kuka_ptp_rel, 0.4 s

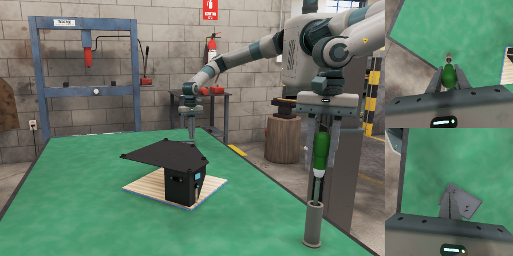R joints 70 46 -99 101 -106 68 -53, 547 -252 49, -3 6 -100, 93 37 -1, 2. L joints 57 116 -82 119 92 -64 64, 248 653 231, 1 0 -100, 87 -50 0, 36. Torso joints 792. Base. Camera 578 1355 486, -2 -97 -24, -100 2 0

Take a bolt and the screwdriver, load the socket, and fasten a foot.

R: PTP_REL {A1 -1.86, A2 -0.65, A3 3.62, A4 -1.09, A5 8.82, A6 -2.87, A7 -4.67}
R: GRIP(0.0)
L: PTP_REL {A1 0.44, A2 -4.88, A3 6.73, A4 1.78, A5 3.21, A6 -6.43, A7 2.73}
L: GRIP(26.3)
